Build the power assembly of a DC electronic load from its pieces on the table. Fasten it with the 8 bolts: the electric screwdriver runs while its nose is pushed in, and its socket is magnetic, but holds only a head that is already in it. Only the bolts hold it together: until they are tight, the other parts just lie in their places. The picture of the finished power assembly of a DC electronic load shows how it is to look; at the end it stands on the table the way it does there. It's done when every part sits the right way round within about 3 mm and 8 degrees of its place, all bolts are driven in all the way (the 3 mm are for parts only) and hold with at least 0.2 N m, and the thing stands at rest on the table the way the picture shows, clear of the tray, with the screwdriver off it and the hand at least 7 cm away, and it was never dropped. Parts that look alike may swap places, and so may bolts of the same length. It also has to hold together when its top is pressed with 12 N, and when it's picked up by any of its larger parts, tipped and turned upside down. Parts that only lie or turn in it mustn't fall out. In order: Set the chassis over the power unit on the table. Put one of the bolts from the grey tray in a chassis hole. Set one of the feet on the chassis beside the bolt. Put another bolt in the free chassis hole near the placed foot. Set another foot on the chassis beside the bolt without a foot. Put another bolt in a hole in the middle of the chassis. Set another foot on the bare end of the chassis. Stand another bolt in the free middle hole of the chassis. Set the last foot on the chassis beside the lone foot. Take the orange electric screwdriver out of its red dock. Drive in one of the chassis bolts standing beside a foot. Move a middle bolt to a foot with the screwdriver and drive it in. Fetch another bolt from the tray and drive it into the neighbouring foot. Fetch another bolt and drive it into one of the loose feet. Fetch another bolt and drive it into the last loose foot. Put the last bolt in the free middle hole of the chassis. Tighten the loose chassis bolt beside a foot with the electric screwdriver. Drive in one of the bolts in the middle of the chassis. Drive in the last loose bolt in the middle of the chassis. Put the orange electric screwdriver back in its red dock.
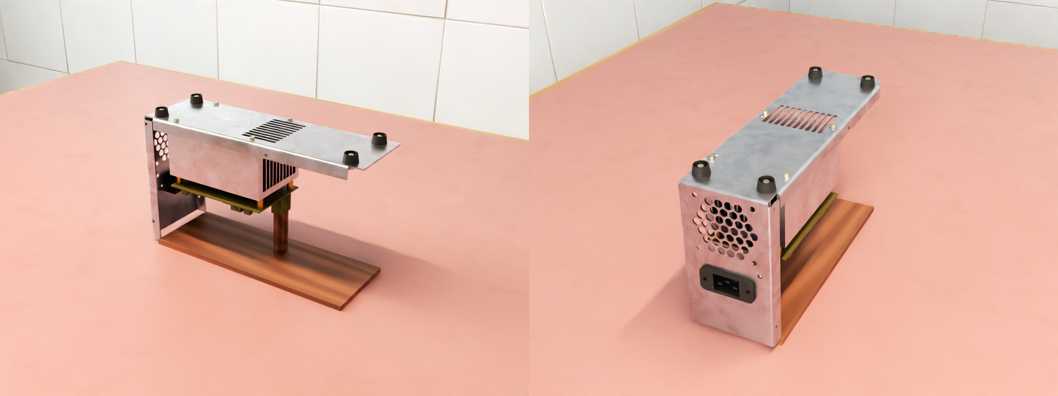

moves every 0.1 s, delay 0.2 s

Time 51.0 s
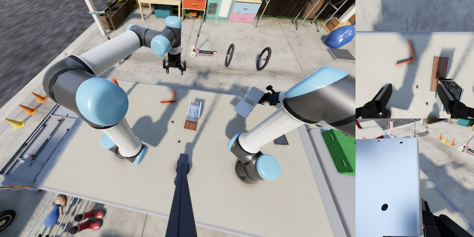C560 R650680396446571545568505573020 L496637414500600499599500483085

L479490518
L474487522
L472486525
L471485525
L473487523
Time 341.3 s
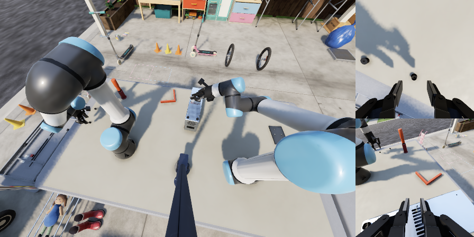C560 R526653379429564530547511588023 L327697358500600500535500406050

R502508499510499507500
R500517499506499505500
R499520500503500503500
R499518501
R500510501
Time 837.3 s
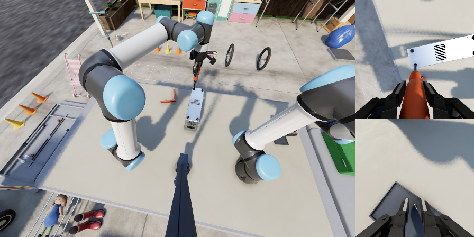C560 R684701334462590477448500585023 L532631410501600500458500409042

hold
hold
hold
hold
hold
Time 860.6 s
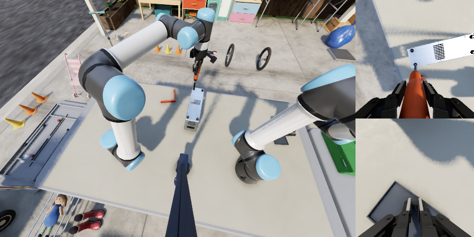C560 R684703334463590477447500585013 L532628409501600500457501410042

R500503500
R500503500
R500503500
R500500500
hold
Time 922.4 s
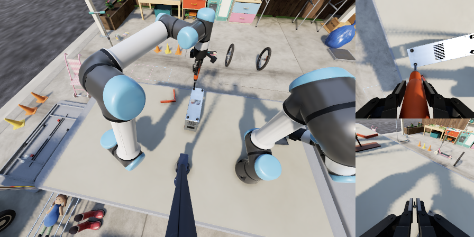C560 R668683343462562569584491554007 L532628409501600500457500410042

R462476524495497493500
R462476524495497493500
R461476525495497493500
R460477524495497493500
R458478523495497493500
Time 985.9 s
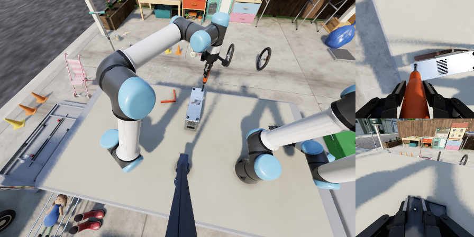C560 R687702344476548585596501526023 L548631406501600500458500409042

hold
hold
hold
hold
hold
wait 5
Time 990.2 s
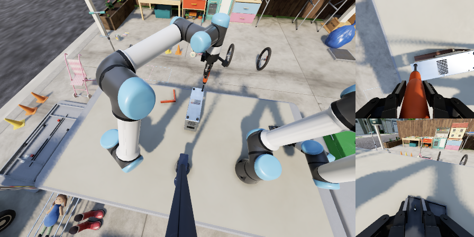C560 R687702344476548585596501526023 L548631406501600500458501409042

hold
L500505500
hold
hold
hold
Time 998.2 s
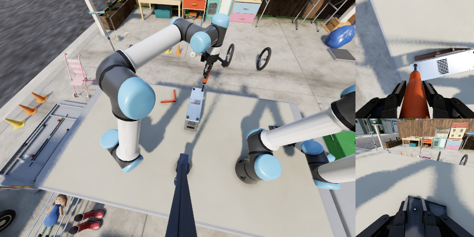C560 R687702344476548585596501526023 L548631406501600500456501410042

hold
hold
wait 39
L501501500
L501496499
L500493499
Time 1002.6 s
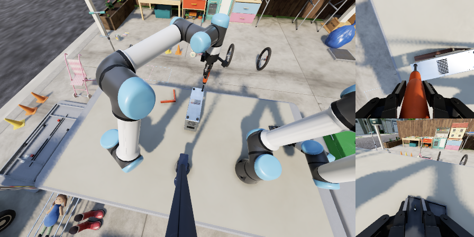C560 R687702344476548585596501526023 L548631406501600500456501410042

L500491500
L500491500
hold
hold
hold
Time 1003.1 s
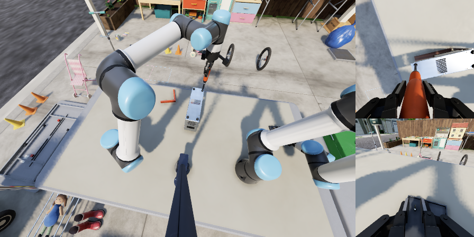C560 R687702344476548585596501526023 L548628406501600500456501410042

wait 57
R500501500500501500489
R500503500500503500500
R500505500500504500500
R499505500500503500500
R500505500500502500500
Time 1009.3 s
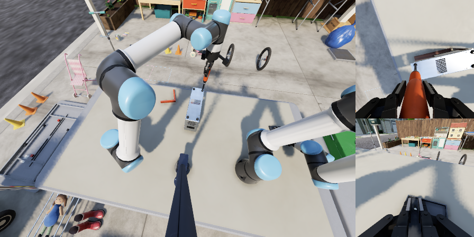C560 R687703344479548585597501524012 L548628406501600500456500410042

R500504500
R499503500500501500500
R499503500
R500503500
R500500500
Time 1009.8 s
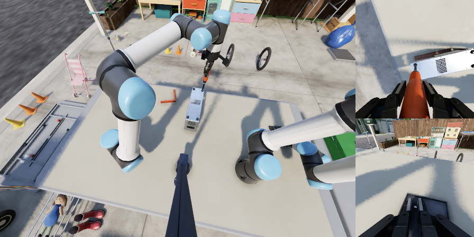C560 R687705344481548586598501521012 L548628406501600500456500410042

hold
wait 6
R500501500
hold
hold
hold
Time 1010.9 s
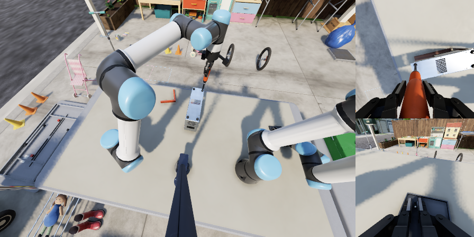C560 R687705344481547586598501521012 L548628406501600500456500410042

hold
hold
hold
hold
hold
hold
hold
hold
hold
hold
hold
hold
hold
hold
R500501500500500500489
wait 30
R500500500 L500498501
R500495500 L501496504
R499487501 L501493509
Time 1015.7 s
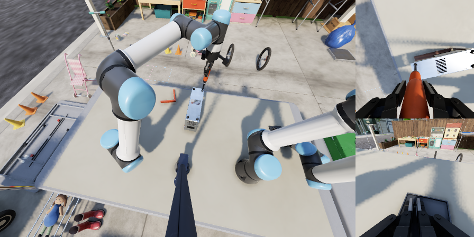C560 R687705344481547586598501521006 L548628406501600500456501410042

R496479503499500499500 L502490516
R491474507498499498500 L503486521
R481474514495498496500 L505484526
R472475521493498495500 L505482527
R466476526492498494500 L504484524
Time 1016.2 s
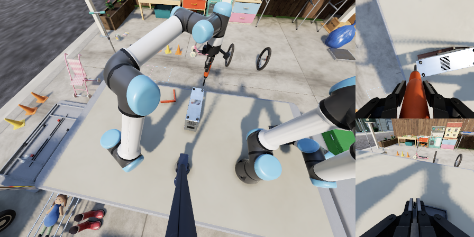C560 R682694347482552584598498522006 L549622415501600500456501410042

R465476528492497493500 L504487520
R464476529492497493500 L503491515
R462476528493497494500 L502494510
R463476527493496494500 L501496505
R463477527492496494500
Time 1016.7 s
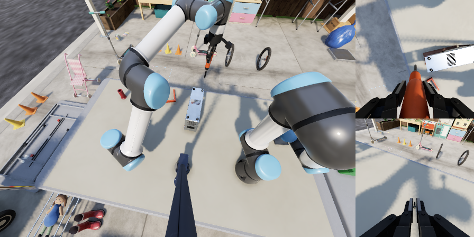C560 R665682360486565574596491526006 L551616424501600500456500410042

R464477527492496494500
R464476527492496494500
R464476526491496494500 L500499500
R464477524491496494500
R460477522491496494500
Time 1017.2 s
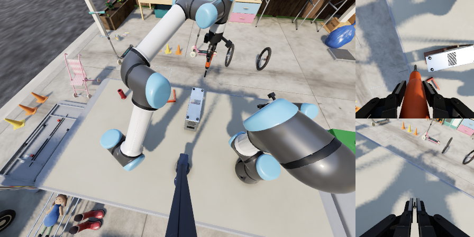C560 R645670375490578562592484535006 L551616425501600500456500410042

R458480519490496494500
R455482516490495494500
R453485514490494494500
R451487511490494494500
R450489507489495495500
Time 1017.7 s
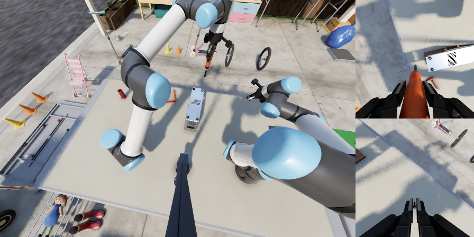C560 R622659385496589546587481546006 L551616425501600500456500410042

R448492502489495495500
R448494497489494495500
R448496495489494495500
R448497494488494496500
R448499493488494497500
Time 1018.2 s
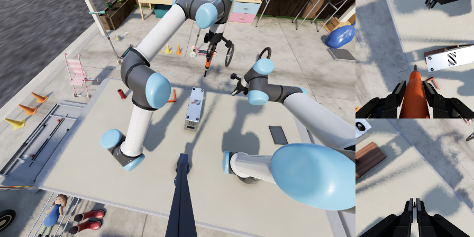C560 R592654387503597526579482559006 L551616425501600500456500410042

R449500493489494497500
R450501492489495497500
R450501491488495497500
R449500491488494498500
R449499491489494498500
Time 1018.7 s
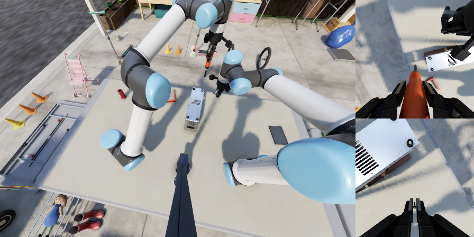C560 R564654382510599505571489570006 L551616425501600500456500410042

R454500492490495498500
R460503493490496499500
R473512496493498500500
R486518499496499501500
R494518500
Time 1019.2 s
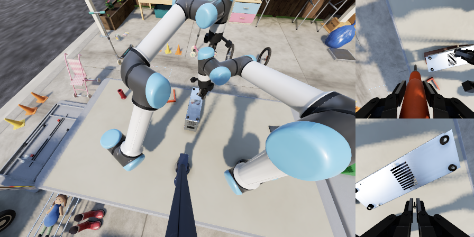C560 R542655378515598490564498577006 L551616425501600500456500410042

R498513501 L500499500
hold
R500502500500500500500
R500500500
hold
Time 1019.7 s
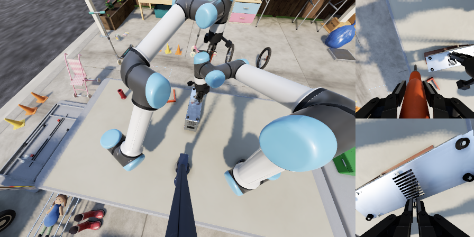C560 R540661378514598488564500577006 L551616425501600500456500410042

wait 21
R501501501
R501503501
R501504501
R500503501
R500503501
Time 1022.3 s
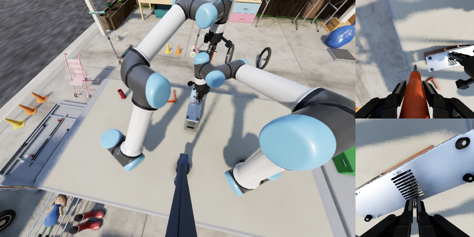C560 R540662378514598488564501577006 L551616425501600500456500410042

R500503501
R500503501
R500502501
hold
hold
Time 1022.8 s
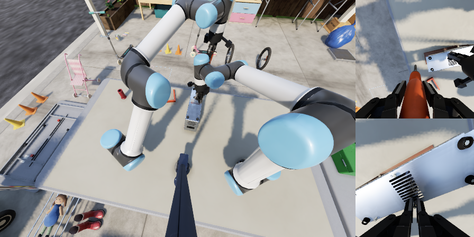C560 R541664378514598488564501577006 L551616425501600500456500410042

hold
hold
hold
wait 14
R500500500501500500515
R500500500501500500508
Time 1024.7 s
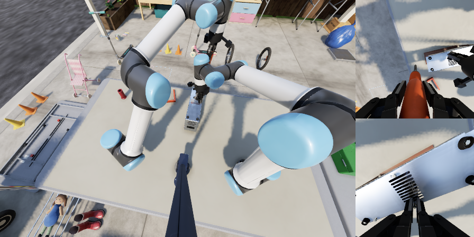C560 R541664378514598488564501577006 L551616425501600500456500410042

hold
hold
hold
hold
hold
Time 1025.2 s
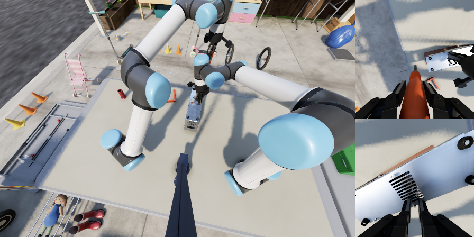C560 R541664378514598488564500577015 L551616425501600500456500410042

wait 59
R500494500
R500488500500500500540
R505481500500500500540
R513477499500500500540
R525477497501500501519 L499499495
R536480495 L498500488
R543481494501500502500 L497499480
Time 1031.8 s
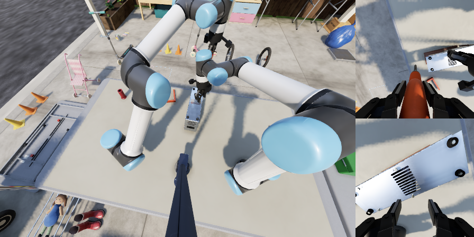C560 R543656378514598489564500577055 L551616425501600500456500410042

R546480495501500502500 L495500474
R547479495501500501500 L492501465
R546480495501500501500 L490503459
R547479494502500501500 L490503453500499500500
R547479493502500501500 L489503450
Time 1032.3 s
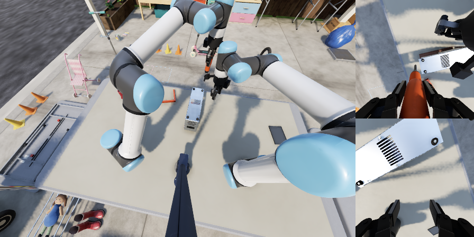C560 R566645376510599491564501577060 L549617413501600500456500410042

R547479493501500501500 L489502450
R548478494501500501500 L490502449
R549479495501500501500 L491503448
R548480494501500501500 L490503450
R549481494502500501500 L489504449500499500500
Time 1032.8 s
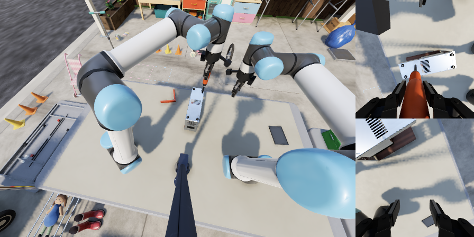C560 R591634372506600495564501577060 L544619386501600500457501410042

R548481494502500501500 L489504450
R545482493501500501500 L490504454
R541484493500500501500 L491503461
R536486495501500500500 L493509471
R529488498501500500500 L497515482
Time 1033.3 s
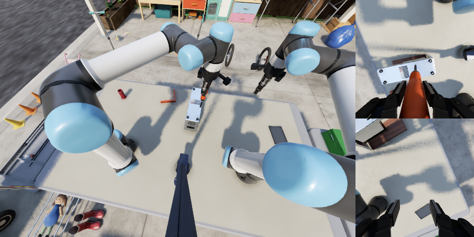C560 R617623369502600498564500577060 L538622360501600501458501409042

R522491499 L500516491
R515495499 L500512497
R508497499500500500500 L500507500
hold
hold
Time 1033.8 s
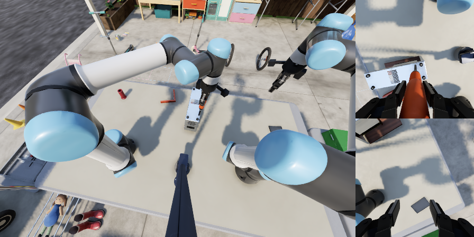C560 R631618367500600499564500577060 L537629350501600500458501409042

hold
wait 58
L501499500
L502499500
L503500500
L502501500
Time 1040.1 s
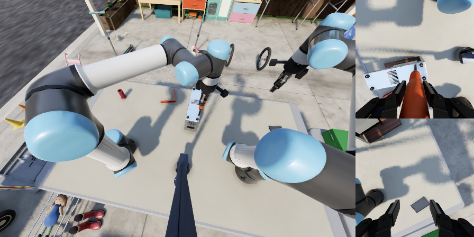C560 R632618367500600499564500577060 L537630351501600500458501409042

L501502501
L500499500
L500499500
hold
hold
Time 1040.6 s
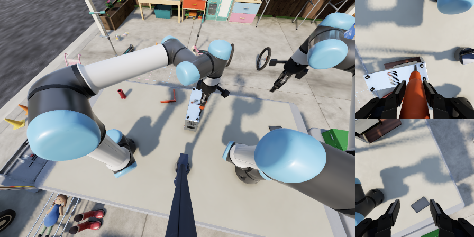C560 R632618367500600499564500577060 L538630351501600500458501409042

hold
hold
hold
hold
hold
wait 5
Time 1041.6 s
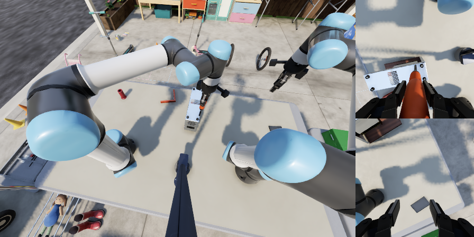C560 R632618367500600499564500577060 L538630351501600500458501409042

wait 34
L499500501
L498500501
L499501501
L500500501
L501500500
hold
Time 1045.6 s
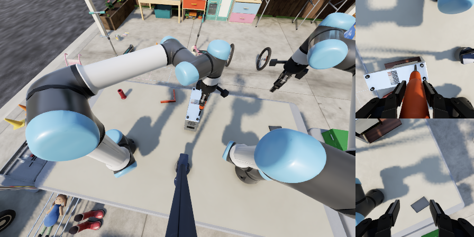C560 R632617367500600499564500577060 L537630351501600500458501409042

L501500499
L501500498
L500500498
L499500498
L498500500
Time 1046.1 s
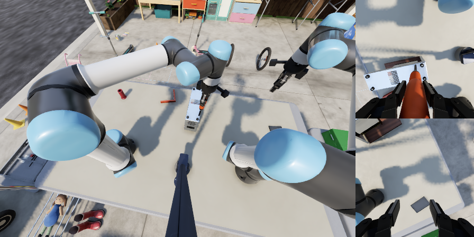C560 R632618367500600499564500577060 L537630351500600501458501409042

hold
L499500502
hold
L501500502
L502500501
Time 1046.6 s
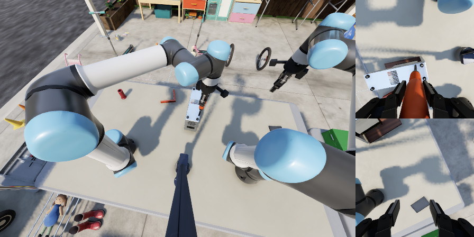C560 R632618367500600499564500577060 L537630351501600501458501409042

L502500500
L502499499
L500500499
L499500499
hold
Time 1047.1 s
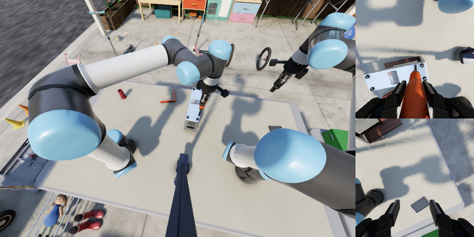C560 R632618367500600499564500577060 L538630351500600500458501409042

hold
hold
hold
hold
hold
